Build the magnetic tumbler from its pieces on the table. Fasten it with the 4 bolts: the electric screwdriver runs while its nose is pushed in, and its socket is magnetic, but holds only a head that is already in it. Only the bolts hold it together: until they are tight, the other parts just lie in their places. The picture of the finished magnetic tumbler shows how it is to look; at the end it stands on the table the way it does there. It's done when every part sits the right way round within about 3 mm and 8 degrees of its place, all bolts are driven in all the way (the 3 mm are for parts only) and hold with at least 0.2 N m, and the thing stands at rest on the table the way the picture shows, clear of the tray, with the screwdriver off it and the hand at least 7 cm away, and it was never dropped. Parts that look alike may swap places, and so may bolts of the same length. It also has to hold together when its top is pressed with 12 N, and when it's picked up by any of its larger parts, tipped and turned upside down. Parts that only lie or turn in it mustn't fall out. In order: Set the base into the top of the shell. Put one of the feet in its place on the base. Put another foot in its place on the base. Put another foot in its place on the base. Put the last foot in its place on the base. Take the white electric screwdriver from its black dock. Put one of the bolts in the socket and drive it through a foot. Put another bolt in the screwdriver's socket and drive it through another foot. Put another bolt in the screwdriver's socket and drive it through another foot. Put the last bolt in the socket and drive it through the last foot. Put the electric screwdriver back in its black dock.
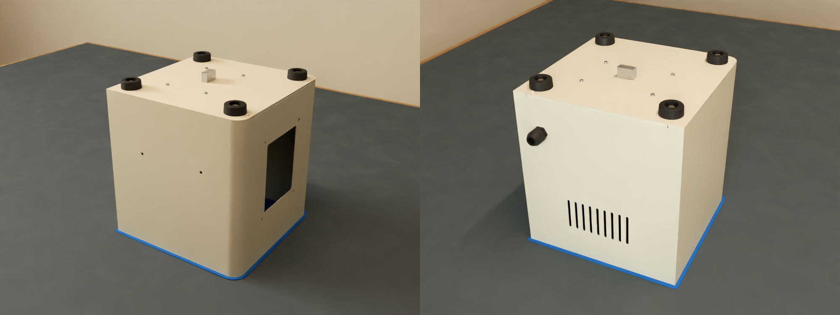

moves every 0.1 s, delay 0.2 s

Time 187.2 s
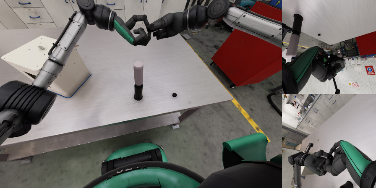C557 R507542353406526478490541591009t518530607i518562608m506544565r490542559l479541553e616527281 L512542354594474522467413536009t518470607i518438608m507455565r490458558l479459553e429558277

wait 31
Ri500497499
Rt500501499i500499499
Rt500499500i500501500
Ri500501500
Rt500498500i500502500
Rt500497500i500502500
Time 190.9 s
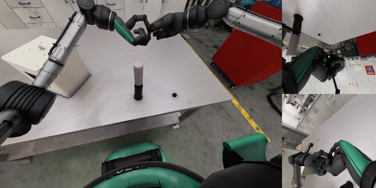C557 R507542353406526478490541591010t518529607i518564608m506544565r490542559l479541553e616527281 L512542354594474522467413536009t518470607i518438608m507455565r490458558l479459553e429558277

Rt499494502i499505500
Rt499493501i499507500m500499504r500500502l500499502
Rt499496499m500500506r500500504 Li500504499
Rm500499507l500498505
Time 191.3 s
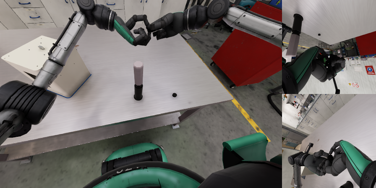C557 R507542353406526478490541591018t517523608i517569608m506544566r490541559l479541553e616527281 L512541354594474522467413536009t517470607i518438608m507455565r490458558l479459553e429558277

Rm500500505r500500503
Rr500500502l500499504
Rr500500502 Li501505498
Rm500500501
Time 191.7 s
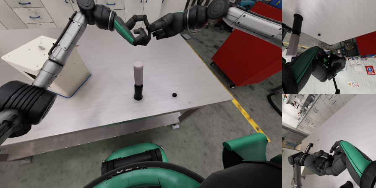C557 R507542353406526478490541591021t517522606i517572608m506544574r490541564l478539559e616527281 L512542354594474522467413536009t517470607i518437608m507455565r490458558l479459553e429558277

Rr500499501
Rr500499501
hold
Rr500500501
hold
hold
hold
hold
hold
hold
hold
hold
hold
hold
hold
hold
hold
Lt500499499
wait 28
Li501505497
hold
hold
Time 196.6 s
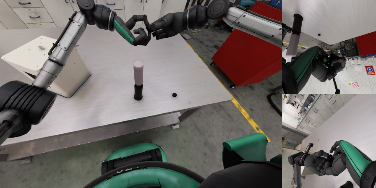C557 R507542353406526478490541591021t517522606i517572608m506544574r490541566l478539559e616527281 L512542354594474522467413536009t518470606i518438608m507455565r490458558l479459553e429558277

hold
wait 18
R501499499 L499499499
R503498500 L497499499
R506496502502498499500 L493499499502502501500
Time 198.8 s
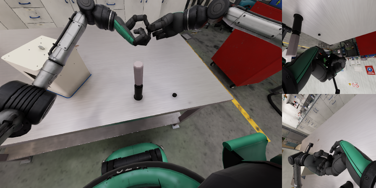C557 R508542353406526478490541591021t517522606i517572608m506544574r490541566l478539559e616527281 L512541353594474522467413536009t518470607i518438608m507455565r490458558l479459553e429558277

R511496504504495499500 L486499499504504503500
R516498506507492499500 L480499499507506506500
R523503507510488498500 L474499499510509509500i501504499
R526508505512485498500 L471499500513512511500
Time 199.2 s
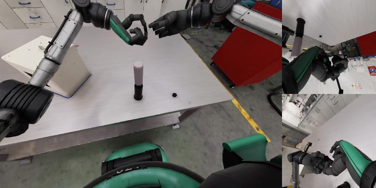C557 R512541354408528473484536592021t517522606i517572608m506544574r490541566l478539559e617528281 L507541353596477516473409532009t518470607i518438608m507455565r490458558l479459553e427556277

R526513501515482498500 L469499502516514513500
R524517497517479497500 L468499502517515515500i500505498
R521519494517478497500e497504504 L468499500517515515500e492467505
R519520491517479497500 L468499499517516515500
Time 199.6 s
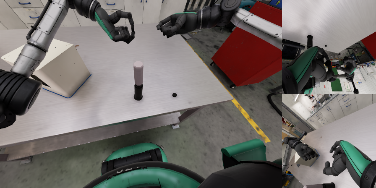C557 R524546355418539457461517590021t517522606i517572608m506544574r490541566l478539559e616531281 L493542352600495493496401514009t518470607i518438608m507455565r490458558l479459553e425545280

R517520488518479497500 L467497499518516515500
R516521486518479497500 L468498499518515515500
R516521486518479497500 L468499500518515515500
R515522486517478496500 L469499500518516515500
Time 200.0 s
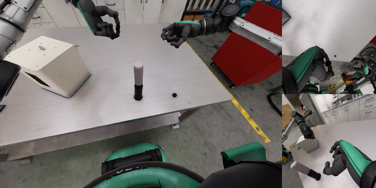C557 R533557349438557446432495573021t517522606i517572608m506544574r490541566l478539559e615533282 L477543351592525471521404483009t518470607i518438608m507455565r490458558l479459553e422534281

R514521485517478496500 L470500499518516515500
R513521484517479497500 L470501499517515515500
R512521483517479497500 L470500498517515515500
R511521483517479497500 L471500498518516515500e480492491
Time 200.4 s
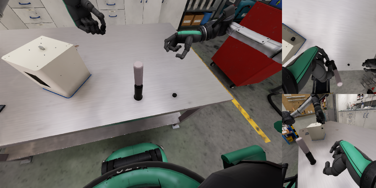C557 R540568342458573446412483545021t517522606i517572608m506544574r490541566l478539559e614536283 L463544350575553461533418453009t518470607i518438608m507455565r490458558l479459553e418529279

R511521482517479497500e502499498 L471502499518516515500
R511523481517479496500 L470504500517515515500
R511522480517479496500 L471503499518515515500
R511523479517478497500 L472505497518515515500
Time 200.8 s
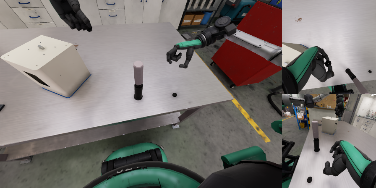C557 R545576336475586455403480515021t517522606i517572608m506544574r490541566l478539559e615535282 L451545350554575462535439429009t518470607i518438608m507455565r490458558l479459553e409526274

R510523480517478497500 L472506497518515515500
R510524481517479497500 L471507497517516515500
R509524482517479497500 L471508497517516514500t499499499
R509525483516480497500 L472510497517515514500
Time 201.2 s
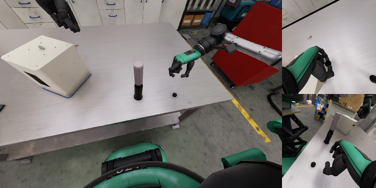C557 R550587328491596473403485479021t517522606i517572608m506544574r490541566l478539559e618536278 L437549349527593475527468409009t518470607i518438608m507455565r490458558l479459553e399528266

R508525483515482497500 L472512497515513512500
R507524484512485498500 L476514497513511510500
R505520488509489499500 L483515497510508508500
R503515492506493499500 L489514498506506506500
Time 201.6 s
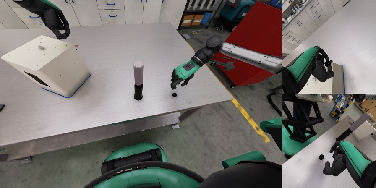C557 R555599321499600495414497450021t517522606i517572608m506544574r490541566l478539559e621535273 L424555349504600496510495401009t517470606i518438608m507455565r490458558l479459553e389533255

R501509496503496499500 L495509500503503503500
R500505499 L499505500
R500503500 L501502500
R500502500 L501502500
